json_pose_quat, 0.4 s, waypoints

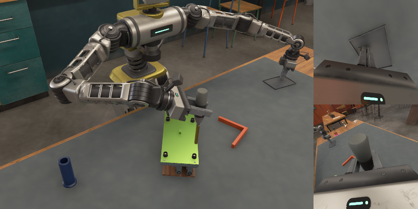R 550 -176 278, 46 82 -34, 87 -49 0, 33. L 369 638 16, -8 -7 -99, 65 -76 0, 1. Base. Camera 998 -710 785, -64 50 -59, 61 79 1
{"right": {"position": [0.550, -0.176, 0.278], "rotation": [0.292, -0.707, -0.412, -0.495], "gripper": 0.033}, "left": {"position": [0.369, 0.638, 0.016], "rotation": [0.018, 0.936, 0.348, -0.048], "gripper": 0.001}, "base": [0.000, 0.000, 0.000]}

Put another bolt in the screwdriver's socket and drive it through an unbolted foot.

{"right": {"position": [0.549, -0.175, 0.279], "gripper": 0.023}, "left": {"rotation": [0.019, 0.937, 0.347, -0.048], "gripper": 0.000}, "base": [0.000, 0.000, -0.001]}
